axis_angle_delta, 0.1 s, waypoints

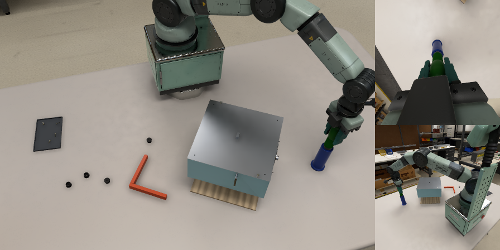R 520 343 177, -1 0 -100, -99 -13 1, 34. Camera 1046 -285 1085, -60 17 -78, 27 96 0

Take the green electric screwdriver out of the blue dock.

position: 0.0 0.0 0.7; rotation: 0.19 -0.98 0.02 0.4; gripper: 0.0
